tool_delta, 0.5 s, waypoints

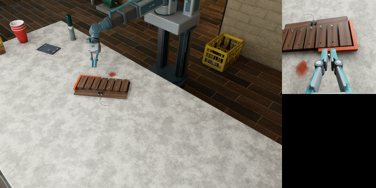R -298 857 1193, -2 61 -79, -99 12 11, 6. Base. Camera 936, 0 68 73, 100 0 0

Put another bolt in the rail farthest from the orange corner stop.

R548326602503546487494
